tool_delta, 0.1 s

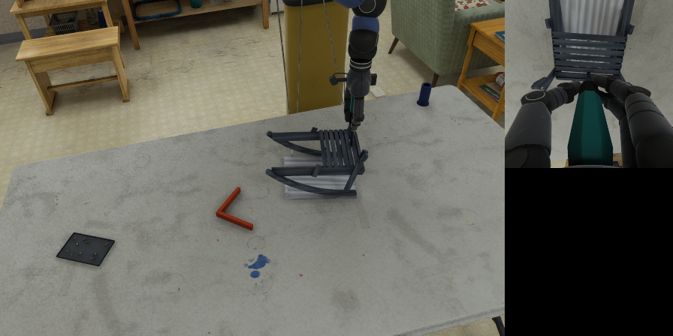R 258 803 1108, -2 100 0, 4 1 100, 18, tips 0 -24 176, 15 16 177, -15 18 177. Base. Camera 1038, -5 66 75, 100 7 0

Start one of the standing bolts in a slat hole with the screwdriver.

R500501500500500500485t500521492i500484493m500481492 B500500500
